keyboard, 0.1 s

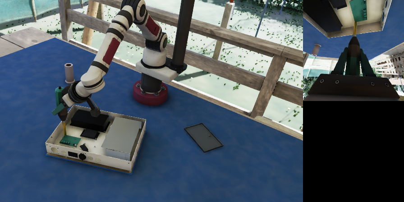R -269 626 776, -56 75 35, -52 1 -85, 34. Camera 768, 6 58 81, 100 -9 0

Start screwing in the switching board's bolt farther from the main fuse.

> f1 x34
